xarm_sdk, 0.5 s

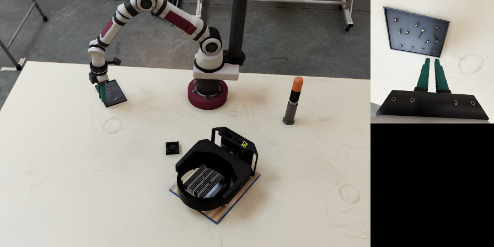R 88 -434 42, 4 -6 -100, 80 60 -1, 12. Camera 1338 30 1267, -68 -6 -73, -9 100 0
arm.set_servo_cartesian([88.2, -434.5, 42.2, -179.7, 3.8, 126.9])
arm.set_gripper_position(128)

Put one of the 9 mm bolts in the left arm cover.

arm.set_servo_cartesian([89.5, -430.6, 40.2, -180.1, 4.0, 127.2])
